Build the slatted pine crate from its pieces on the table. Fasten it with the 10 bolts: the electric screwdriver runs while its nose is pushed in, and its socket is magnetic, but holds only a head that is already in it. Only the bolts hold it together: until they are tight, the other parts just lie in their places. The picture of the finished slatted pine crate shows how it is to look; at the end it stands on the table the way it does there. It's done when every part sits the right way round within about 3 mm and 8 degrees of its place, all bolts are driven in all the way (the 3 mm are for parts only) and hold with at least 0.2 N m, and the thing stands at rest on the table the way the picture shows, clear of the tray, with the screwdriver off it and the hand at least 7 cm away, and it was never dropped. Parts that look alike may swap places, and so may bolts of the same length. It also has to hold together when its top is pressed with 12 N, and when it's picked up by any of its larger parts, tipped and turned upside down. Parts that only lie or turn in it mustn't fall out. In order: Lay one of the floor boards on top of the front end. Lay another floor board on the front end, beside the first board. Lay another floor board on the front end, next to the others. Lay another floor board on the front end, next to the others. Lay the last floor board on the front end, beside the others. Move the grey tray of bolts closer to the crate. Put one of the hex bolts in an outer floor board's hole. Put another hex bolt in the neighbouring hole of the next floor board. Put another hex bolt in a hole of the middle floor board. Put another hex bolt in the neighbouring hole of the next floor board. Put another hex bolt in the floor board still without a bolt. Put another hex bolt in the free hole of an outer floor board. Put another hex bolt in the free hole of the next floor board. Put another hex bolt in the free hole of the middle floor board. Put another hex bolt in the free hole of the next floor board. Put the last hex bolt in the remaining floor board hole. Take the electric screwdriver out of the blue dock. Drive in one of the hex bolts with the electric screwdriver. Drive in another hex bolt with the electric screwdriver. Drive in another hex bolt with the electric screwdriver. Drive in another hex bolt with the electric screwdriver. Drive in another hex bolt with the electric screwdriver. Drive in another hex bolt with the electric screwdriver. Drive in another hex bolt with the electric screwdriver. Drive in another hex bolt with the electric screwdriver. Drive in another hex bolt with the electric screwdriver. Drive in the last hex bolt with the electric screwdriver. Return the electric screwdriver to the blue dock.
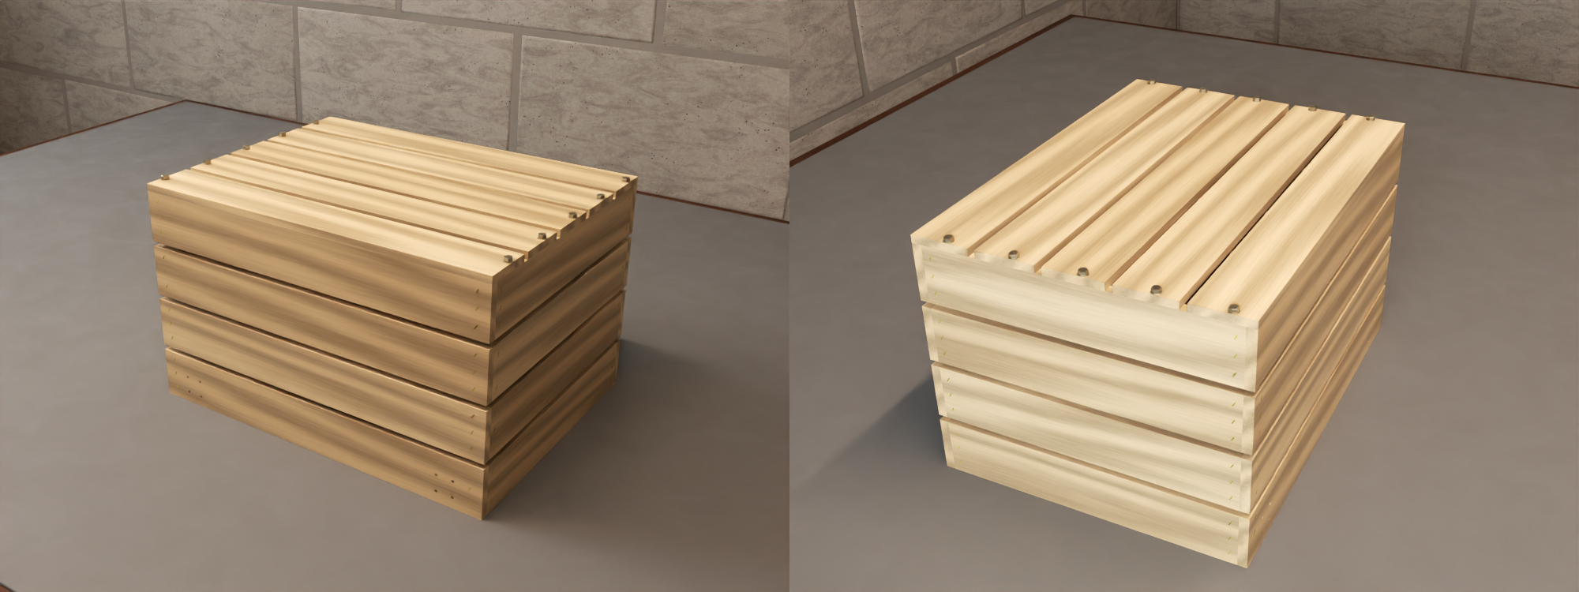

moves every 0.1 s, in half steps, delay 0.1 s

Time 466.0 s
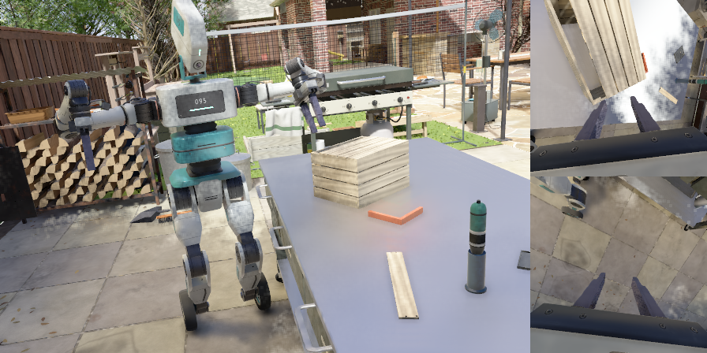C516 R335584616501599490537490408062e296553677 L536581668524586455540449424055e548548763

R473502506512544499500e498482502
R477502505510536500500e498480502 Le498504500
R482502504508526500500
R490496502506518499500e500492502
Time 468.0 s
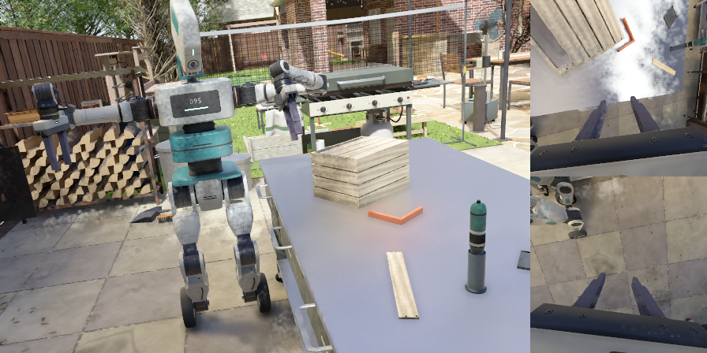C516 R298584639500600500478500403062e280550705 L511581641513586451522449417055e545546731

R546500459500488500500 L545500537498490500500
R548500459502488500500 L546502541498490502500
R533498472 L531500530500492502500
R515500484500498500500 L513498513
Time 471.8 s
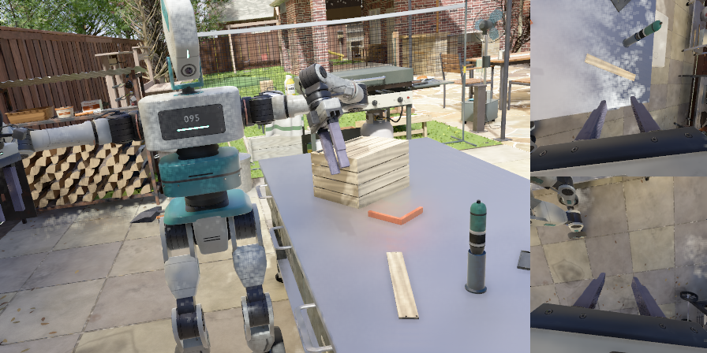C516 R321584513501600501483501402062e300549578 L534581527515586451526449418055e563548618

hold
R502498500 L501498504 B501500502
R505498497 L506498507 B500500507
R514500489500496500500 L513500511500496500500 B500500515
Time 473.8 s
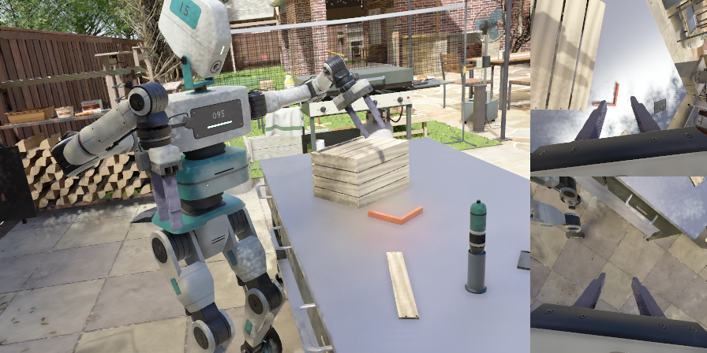C516 R444584473500600501560501420062e388548502 L580581637546586477578449463055e531550724

R506500501 L499500506 B500500582
B500500583
B500500582
B500500580
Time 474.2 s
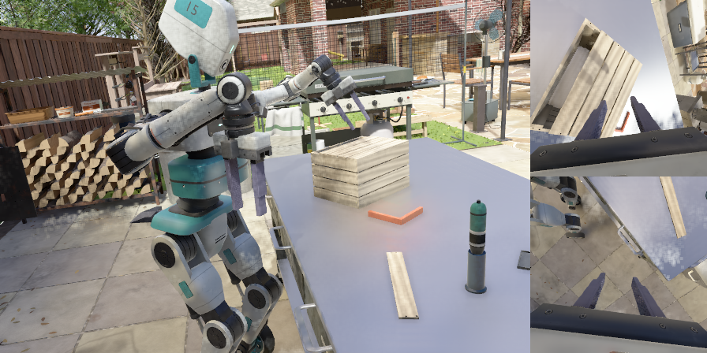C516 R486584483499600501579501438062e423548497 L574581678550586490585449484055e504550748

R496500499 L501500496 B500500578
R493500497 L503500493 B500500576
R491500496 L504500491500502500500 B500500574
R490500492500502500500 L504500489 B500500570
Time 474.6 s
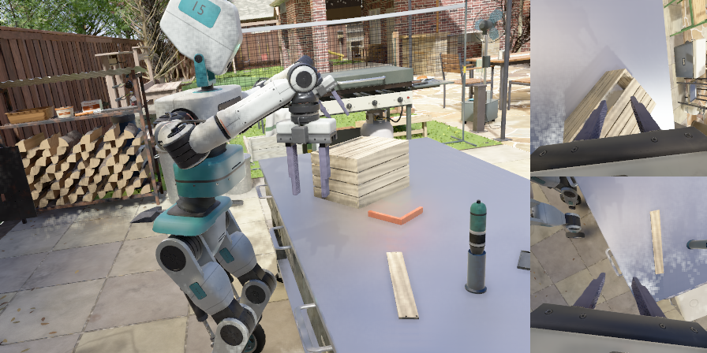C516 R515584499499600501590501456062e447548499 L562581707551586501586449503055e483550760

R488500490500504500500 L506500488500502500500 B500500566
R485500489500504498500 L509500486500504500500 B500500562
R485500487500504498500 L513500483500504500500 B500500557
R484500485500504500500 L515500482500504500500 B500500552
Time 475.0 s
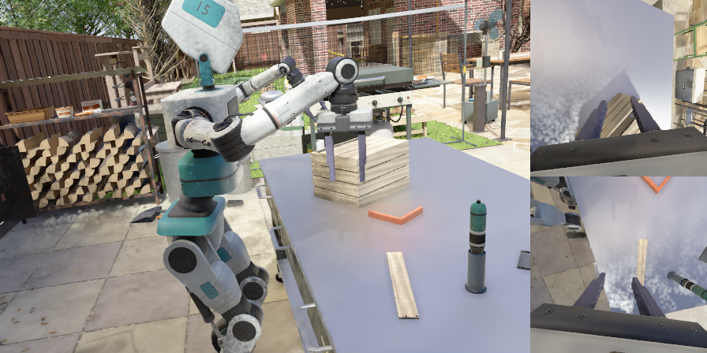C516 R541584520499600501597501475062e477549506 L543581733550586511584449520055e453549770

R483500481500504500500 L515500482500504500500 B500500547
R483500479500504500500 L516500482500504500500 B500500541
R481500480502504500500 L518500482500504500500 B500500535
R481500478502506500500 L520500479500506500500 B500500529
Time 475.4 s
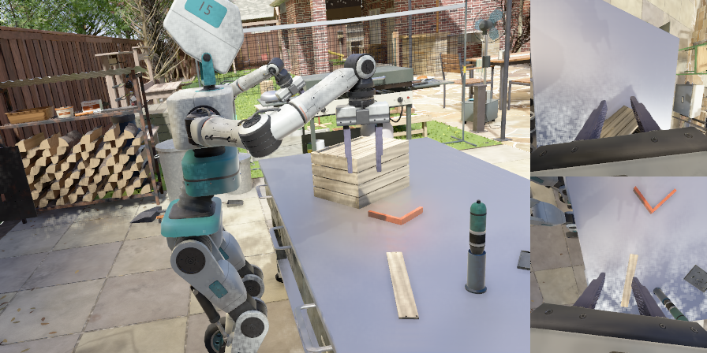C516 R551584532499600500599501485062e487549510 L533581744549586516581449528055e442549771

R482500475500506500500 L522500479500506500500 B500500523
R480500476500506500500 L522500479500506500500 B500500516
R480500474500506500500 L522500479500506500500 B500500509
R480500474500506500500 L524498478500506500500
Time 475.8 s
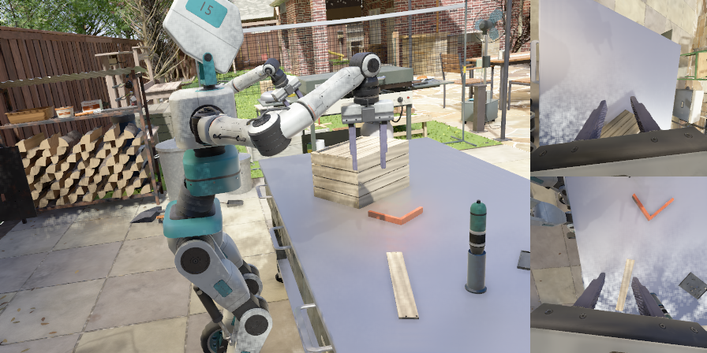C516 R555584536500600501599501488062e491549512 L530581748548586517580449531055e437549772

R482500475500504500500 L522498481500504500500
R486500483500504502500e483494489 L515500484500504500500
R492500492 L508500492
R497500497 L503502497
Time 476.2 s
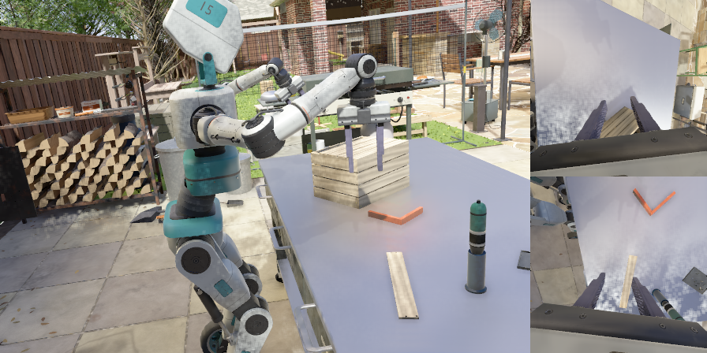C516 R551584531499600501599501485062e487549509 L534581744548586516582449528055e442548771

hold
hold
hold
hold
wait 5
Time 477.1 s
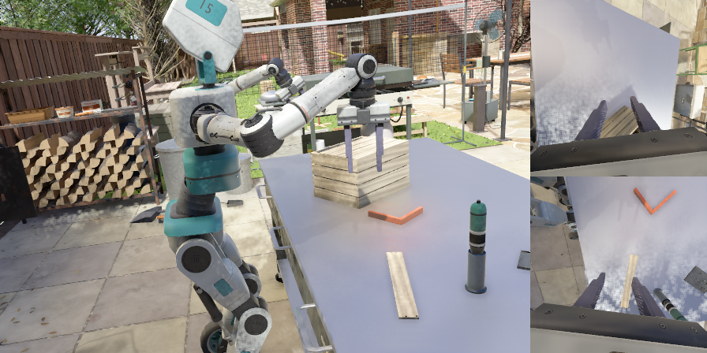C516 R551584531499600501599501484062e487549509 L534581744548586516582449528055e442547771

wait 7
R503510497
R509528494
R516552490
R526576486
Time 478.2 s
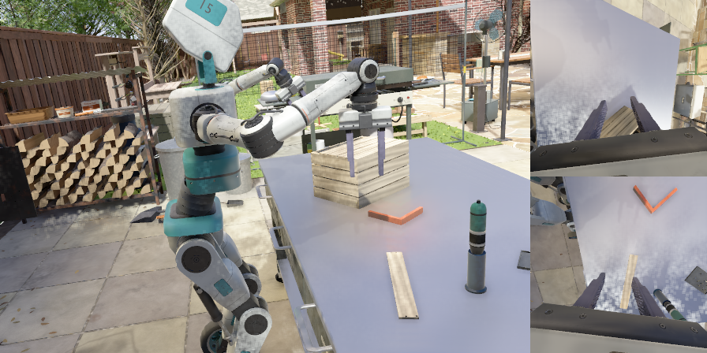C516 R553590530499600501599501484062e486550509 L534581744548586516582449528055e442547771

R531590481
R533594480500502498500
R534594480
R534594480
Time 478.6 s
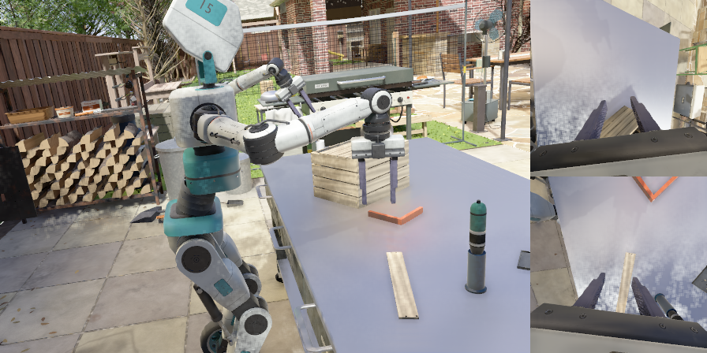C516 R559608526499600501599501483062e487554509 L534581744548586515582449528055e442547771

R533594480
R531594483
R524588487
R516578490
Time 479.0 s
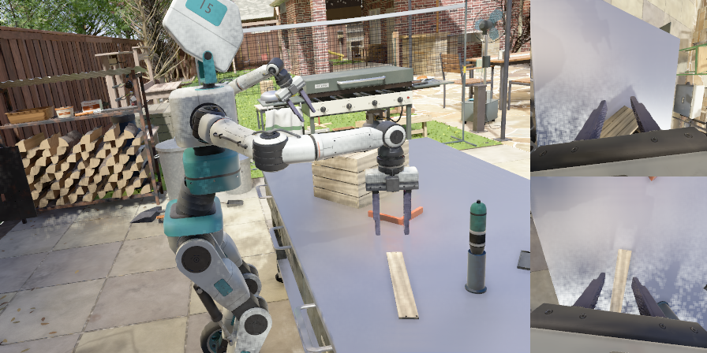C516 R566629522499600501599502483062e491560512 L534581744548586516582449528055e442547771

R509562494
R504544499
R500526500
R500510500
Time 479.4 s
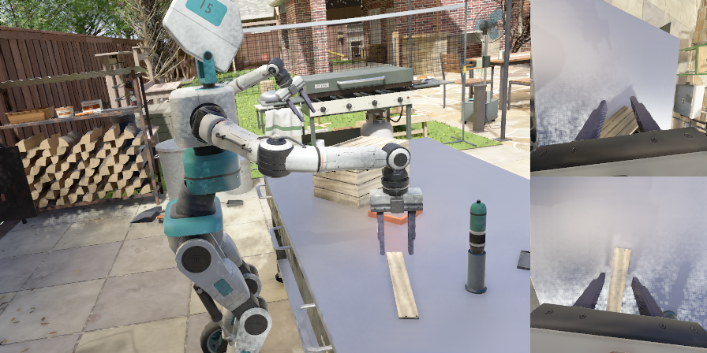C516 R567642521499600501599501483062e493565515 L534581744548586516582449528055e442547771

hold
hold
hold
R500500500500502500500
hold
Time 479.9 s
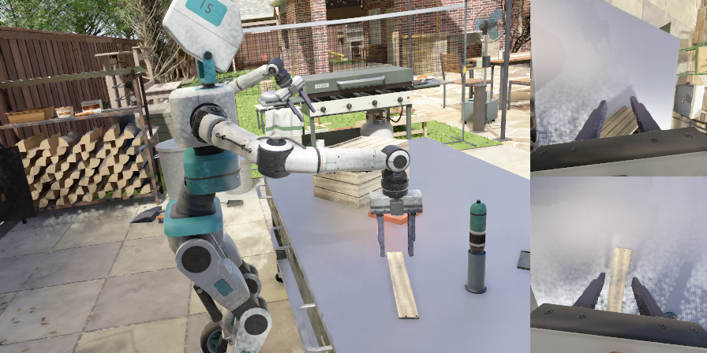C516 R568642521499600501599501483062e493565515 L534581744548586516582449528055e442547771

hold
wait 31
R500510500
R500524502
R500528502
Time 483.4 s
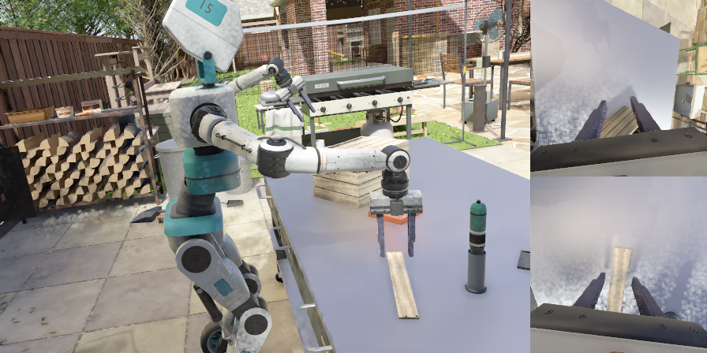C516 R568643521499600501598501482062e493565515 L534581744548586516582449528055e442547771

R500524500
R500520500
R500518500
R500512500
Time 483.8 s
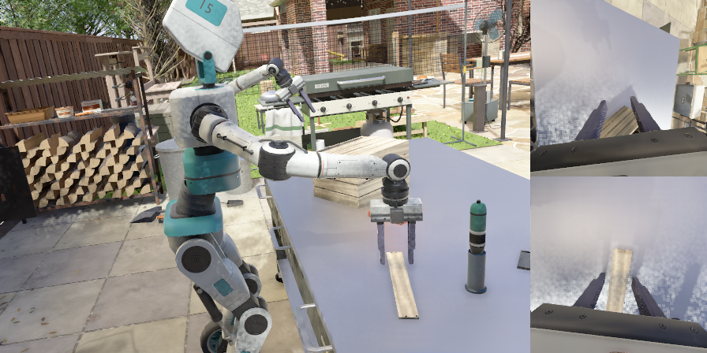C516 R568648521499600501598501483062e494567516 L534581744548586516582449528055e442547771

R500506500
hold
R500500500500498498460
R500500500500498498460
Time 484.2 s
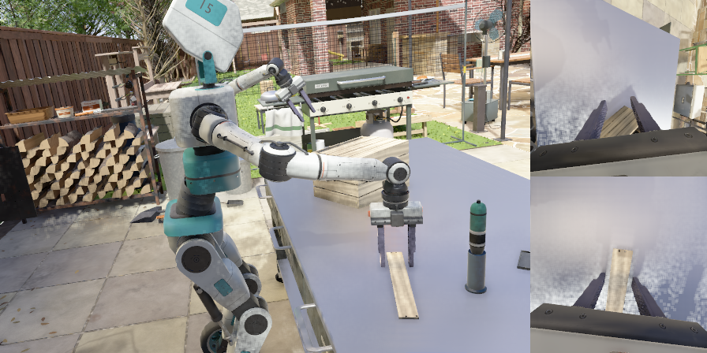C516 R568650521499600501598501482062e494568516 L534581744548586516582449528055e442547771

R500500500500500500460
hold
R500498500500500500460
R500498500500500500490
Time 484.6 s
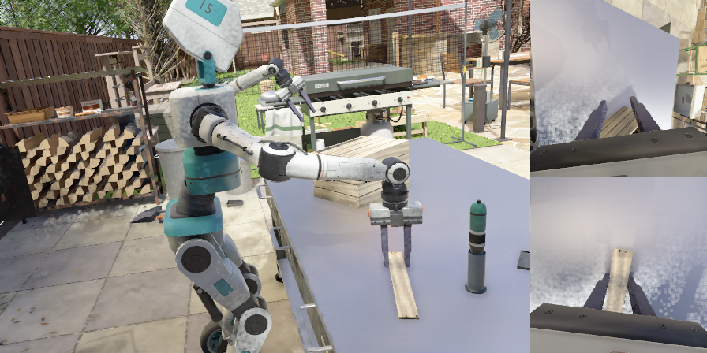C516 R568650521500600501599500483041e494568516 L534581744548586516582449528055e442547771

R500500500500500500490
R500500500500500500490
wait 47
R500492500 L504498491498504500500
R500474500 L511492475490516502500
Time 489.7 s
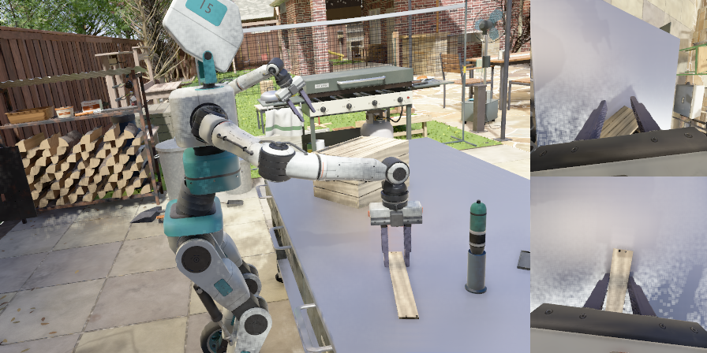C516 R568650521500600501599500483041e493568516 L534581743548586515582449528055e442547771

R498458502 L521486454482528504500
R498448511502498502500 L528480432476540503500
R499444525509494502500 L533476417472548504500
R496440546516488500500 L534472414468552503500
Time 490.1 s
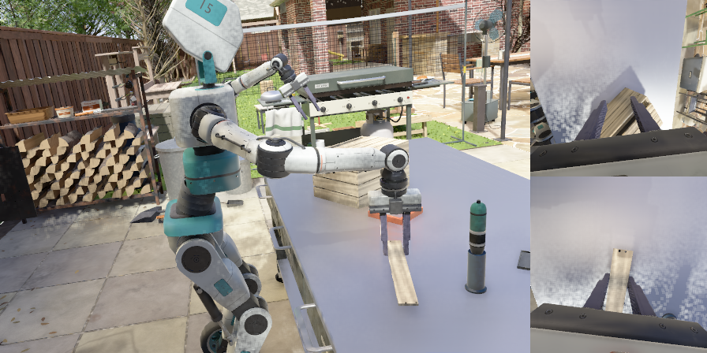C516 R567640523500600502599501484041e493565514 L539577732547588491588455513055e446547770

R494434565525482501500 L536470412467552499507
R491432578529480502500 L534468413466550495500
R491432586533478501500e504484499 L532468413464550494500
R489434589535478500500 L534466414463548492500e559512472
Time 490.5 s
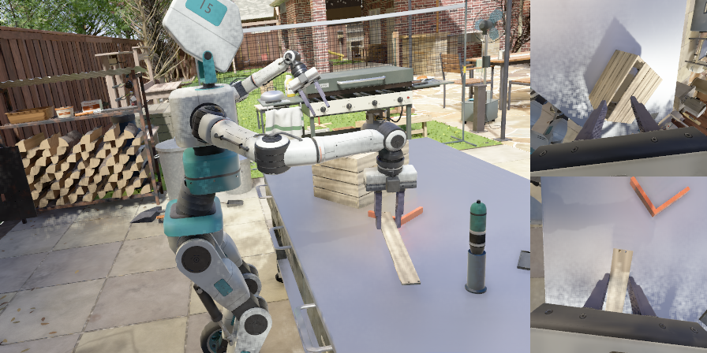C516 R566624540498597524600502501041e492561513 L547570710533578448588454487062e461549765

R489432587534478498500 L532466415462546488500
R489432587536478496500 L530464415462546484500
R489432587536476496500 L531464419461544482500
R491430586538476494500 L531462419459540482500
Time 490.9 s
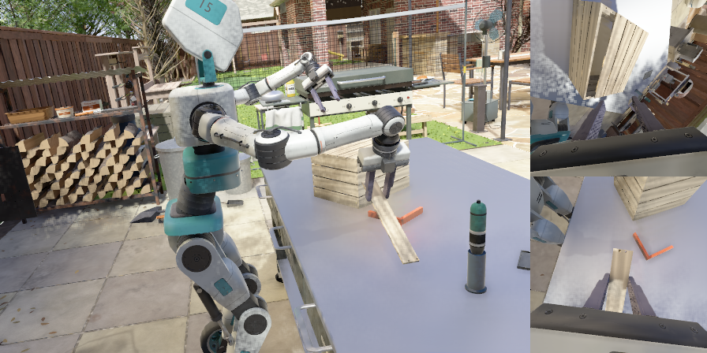C516 R563610557495589545599498516041e493559513 L553563694518559422577441474062e472552759

R491430586539478491500 L529464418457538481500
R490432584539480491500 L528466416456536479500
R492434582539482489500 L522472417463528482500
R492434582540482487500 L513488421477518487500
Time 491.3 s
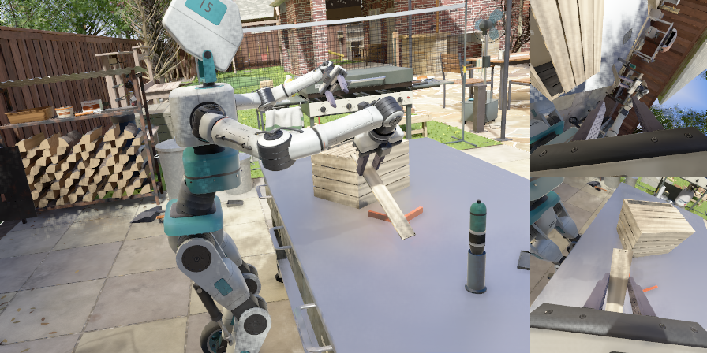C516 R561593578490570570594482531041e495561515 L560555674497527404558422477062e491558741

R489436580542482485500 L504498434486510493500
R491440580540484485500 L500502453
R491444580540486485500 L500504471
R491446580541488483500
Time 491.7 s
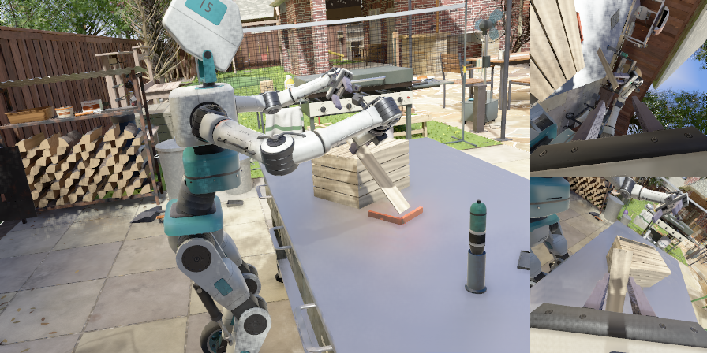C516 R559581594487550585587464534041e496563517 L561555663493521402554418479062e494561736

R493448579541492481500 L500502498
R493450579541492481500
R495452579541492481500
R495456579541496481500
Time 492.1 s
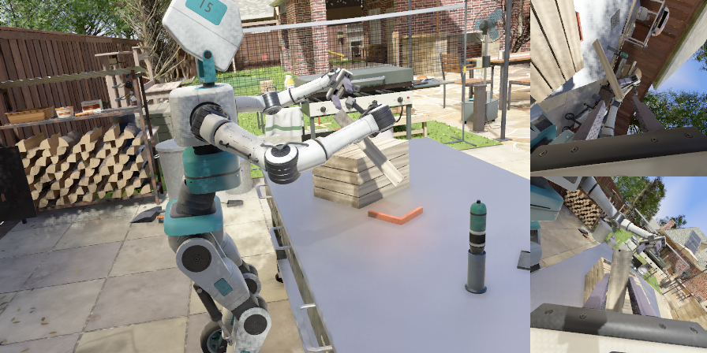C516 R557570612486524596578443526041e497570520 L561555662494521402554419479062e494561736

R496460581541498481500
R496462583540500479500
R496464585538500479500
R496464585539502481500e515554558
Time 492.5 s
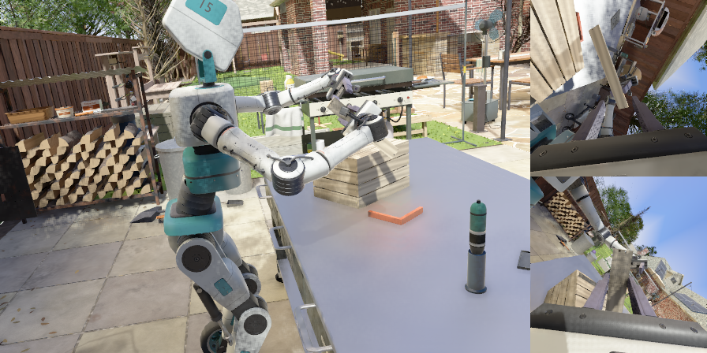C516 R556560632485492599565425504041e501584532 L561555662494521402554419479062e494561736

R496468581537504482500
R497474568533504484500
R498478554526504488500
R499486539517502492500
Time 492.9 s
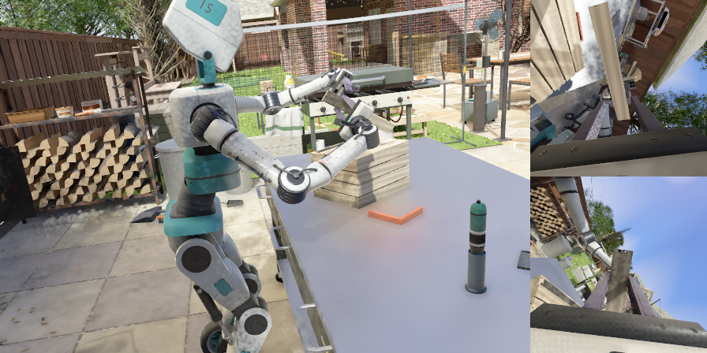C516 R555555646485471595557419484041e503593543 L561555662494521402554419479062e494561736

R499492525511502493500
R498498511
hold
hold
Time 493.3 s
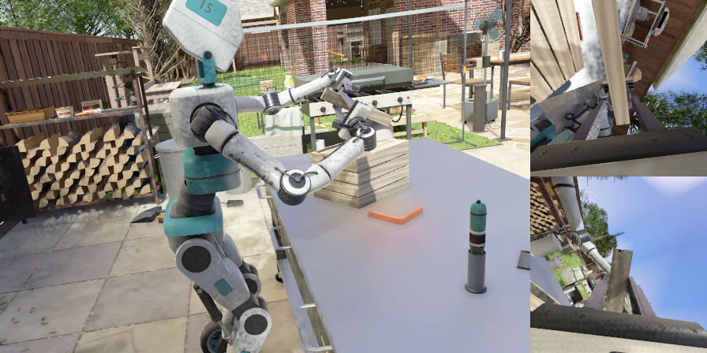C516 R555553651486465593553418478041e504597549 L561555662494521402554419479062e494561736

R500500500
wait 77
L499500496
L498502484
L500506473498500498500
